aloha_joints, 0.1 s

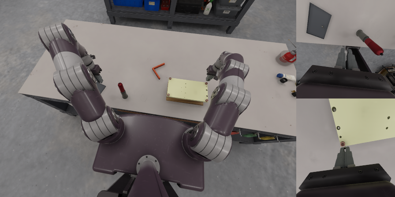R joints 19 72 20 37 1 52 -20, 573 -362 152, -1 3 -100, 0 100 3, 5. L joints 36 48 20 80 5 47 140, 389 409 218, -17 -21 -96, 2 -98 21, 9. Torso joints 848. Base. Camera 2 9 940, 39 6 -92, 16 -99 0
[0.637, 0.840, 0.344, 1.398, 0.090, 0.821, 2.438, 0.10, 0.338, 1.263, 0.344, 0.638, 0.025, 0.903, -0.356, 0.05, 0.848, 0.000, 0.000, 0.000]

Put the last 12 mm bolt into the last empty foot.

[0.684, 1.008, 0.332, 1.261, 0.002, 0.772, 2.636, 0.10, 0.342, 1.311, 0.256, 0.687, 0.005, 0.885, -0.348, 0.00, 0.837, 0.000, 0.000, 0.000]
